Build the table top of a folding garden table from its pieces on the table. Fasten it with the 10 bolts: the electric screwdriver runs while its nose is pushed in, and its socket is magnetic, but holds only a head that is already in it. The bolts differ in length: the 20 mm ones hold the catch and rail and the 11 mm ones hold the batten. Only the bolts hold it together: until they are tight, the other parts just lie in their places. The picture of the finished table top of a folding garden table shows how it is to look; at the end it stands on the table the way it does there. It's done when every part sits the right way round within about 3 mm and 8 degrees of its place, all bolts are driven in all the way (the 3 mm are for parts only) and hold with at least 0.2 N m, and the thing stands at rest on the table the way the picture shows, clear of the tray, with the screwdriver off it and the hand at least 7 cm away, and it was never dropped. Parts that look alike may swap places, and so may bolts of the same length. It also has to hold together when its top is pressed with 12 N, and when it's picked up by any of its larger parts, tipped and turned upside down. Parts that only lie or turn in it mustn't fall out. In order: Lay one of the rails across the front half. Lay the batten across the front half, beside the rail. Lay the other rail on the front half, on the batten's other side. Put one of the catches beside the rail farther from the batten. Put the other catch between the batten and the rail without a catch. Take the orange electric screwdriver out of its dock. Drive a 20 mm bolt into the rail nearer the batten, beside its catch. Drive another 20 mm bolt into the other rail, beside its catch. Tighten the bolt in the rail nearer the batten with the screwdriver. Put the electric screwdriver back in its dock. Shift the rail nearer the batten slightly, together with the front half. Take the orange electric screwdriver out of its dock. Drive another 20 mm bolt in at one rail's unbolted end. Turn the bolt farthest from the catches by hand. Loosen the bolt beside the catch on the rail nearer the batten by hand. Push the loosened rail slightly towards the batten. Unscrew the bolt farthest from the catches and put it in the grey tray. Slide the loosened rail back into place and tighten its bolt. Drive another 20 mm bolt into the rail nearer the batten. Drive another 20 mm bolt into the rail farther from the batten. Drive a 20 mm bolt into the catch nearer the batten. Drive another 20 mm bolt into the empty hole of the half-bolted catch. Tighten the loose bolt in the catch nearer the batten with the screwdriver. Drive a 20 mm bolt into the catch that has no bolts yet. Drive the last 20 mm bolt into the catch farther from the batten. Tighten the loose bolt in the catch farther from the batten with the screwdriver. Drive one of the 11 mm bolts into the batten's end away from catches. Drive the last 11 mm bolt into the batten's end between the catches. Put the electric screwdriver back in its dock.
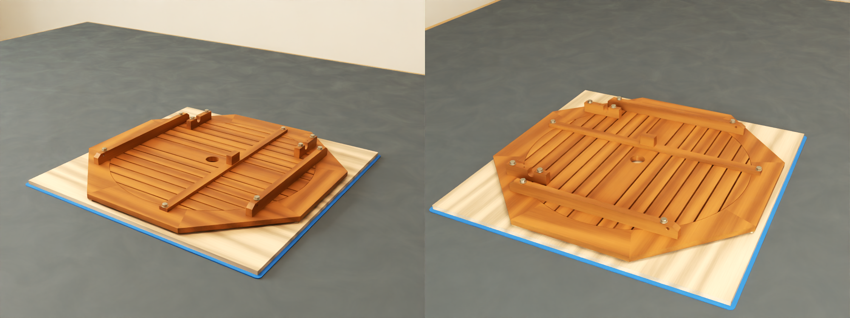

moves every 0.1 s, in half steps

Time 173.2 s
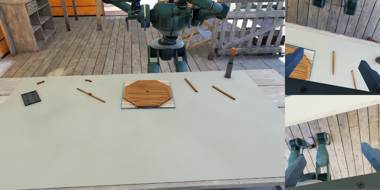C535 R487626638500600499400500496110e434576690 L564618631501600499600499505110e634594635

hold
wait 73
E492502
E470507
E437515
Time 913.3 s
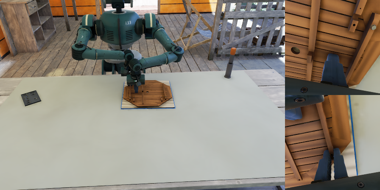C535 R476699570501600499400501496007e404631557 L489698548499598522400500499000e553645576

hold
hold
hold
R502490494
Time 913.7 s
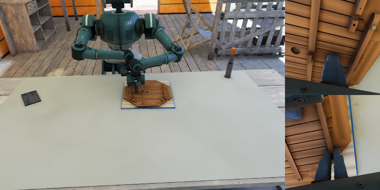C535 R476699570501600499400501496007e403631557 L489698548499598522400500499000e553645576

R502486494500500496500
hold
hold
hold
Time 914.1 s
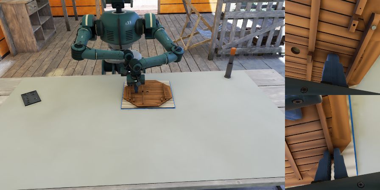C535 R476699570502600499400502496007e403631557 L489698548499598522400500499000e553645576

hold
hold
hold
R502486494
R502484494
hold
R504482494
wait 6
R502480496
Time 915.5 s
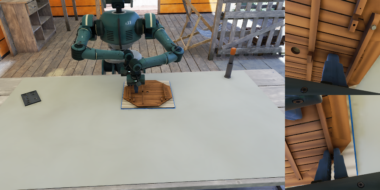C535 R476698570502600499400502496007e403631557 L489698548499598522400500499000e553645576

hold
hold
hold
hold
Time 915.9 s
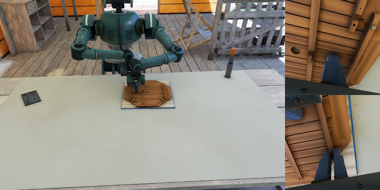C535 R476698570501600499400501496007e403631557 L489698548499598522400500499000e553645576

hold
R502486496
hold
R502484496
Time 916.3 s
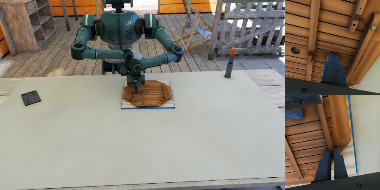C535 R476698570502600499400502496007e403631557 L489698548499598522400500499000e553645576

hold
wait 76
R504484496
R506484496500500496500
R508484496
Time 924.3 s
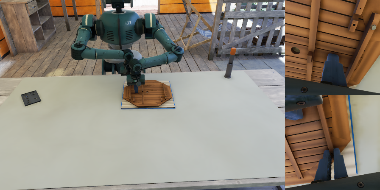C535 R476698570502600499400502496007e403631557 L489698548499598522400500499000e553645576

L500542502
R508486496500498496500
hold
hold
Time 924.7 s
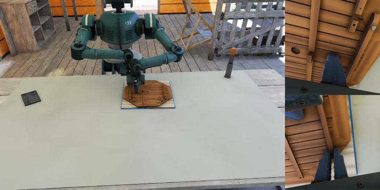C535 R476698570503600499400502496007e403631557 L489698548500598522400500499000e553645576

hold
R508484496500500496500
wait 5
R510486496
R512486497500500494500
R516486497
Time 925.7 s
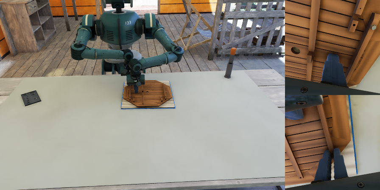C535 R476698570503600499400503496007e403631557 L489698548500598522400500499000e553645576

hold
hold
hold
hold
hold
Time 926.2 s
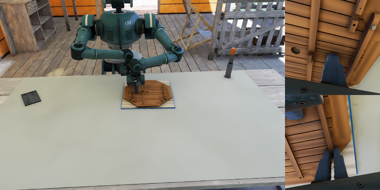C535 R476698570502600499400502496007e403631557 L489698548500598522400500499000e553645576

hold
hold
hold
hold
R518486497500500492500
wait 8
R520486497
R522486497
R524486497500498490500
hold
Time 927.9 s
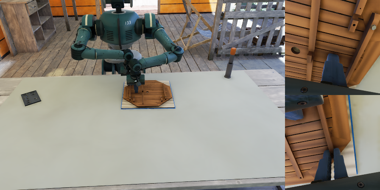C535 R476698570502600500400502496007e403631557 L489698548500598522400500499000e553645576

hold
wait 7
R526486497
R528486497
hold
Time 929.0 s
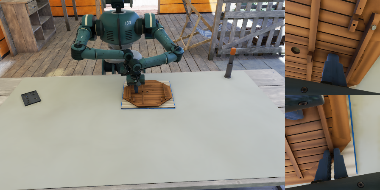C535 R476698570502600500400502496007e403631557 L489698548500598522400500499000e553645576

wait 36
R528484497
R528482497
hold
hold
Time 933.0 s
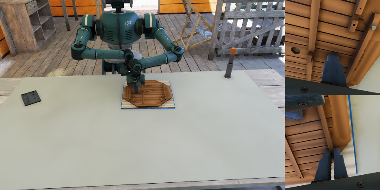C535 R476697570502600500400502496007e403631557 L489698548500598522400500499000e553645576

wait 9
R526480497
hold
hold
hold
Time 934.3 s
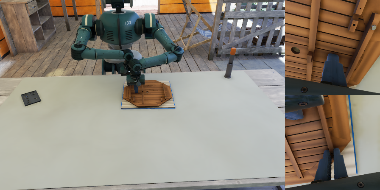C535 R476697570502600500400502496007e403631557 L489698548500598522400500499000e553645576

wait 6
R526478497
hold
hold
R526476497
hold
hold
hold
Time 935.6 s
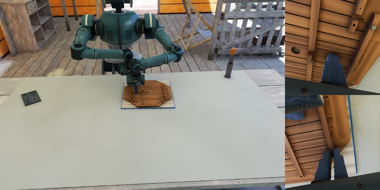C535 R476696569502600499400502497007e403630557 L489698548500598522400500499000e553645576

hold
hold
R498508498
hold
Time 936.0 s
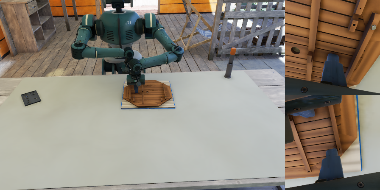C535 R480694570507600499400507495000e403630557 L489698548499598521400500499000e553645576

hold
hold
hold
hold
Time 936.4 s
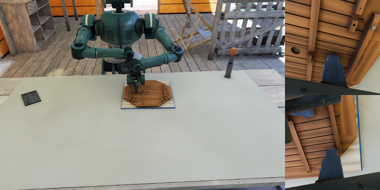C535 R480694570507600499400507495000e403630557 L489698548499598521400500499000e553645576

hold
hold
hold
hold
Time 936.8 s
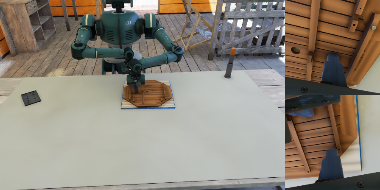C535 R480694570507600499400507496000e403630557 L489698548499598521400500499000e553645576

hold
hold
hold
hold
